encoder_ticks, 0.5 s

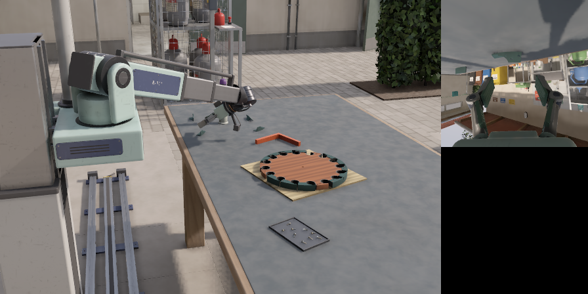R joints -41 72 158 158 52 -93 67, 453 581 62, -69 45 -57, -55 -83 1, 72. Torso joints 695. Base. Camera 83 -1375 728, 21 91 -37, 97 -22 -1
1584,2871,158,158,2645,996,2811,72,695,0,0,2048

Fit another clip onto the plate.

1573,2849,166,166,2665,1015,2797,72,695,0,0,2048
